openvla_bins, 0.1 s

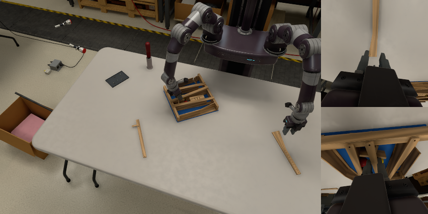R 124 -67 1715, 37 46 81, -41 -70 58, 19. L 700 135 1435, 4 61 79, -100 8 -1, 33. Base. Camera 1372, -4 -62 -78

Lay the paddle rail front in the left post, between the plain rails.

128 128 128 128 128 128 26 128 128 128 128 128 128 89 128 128 128
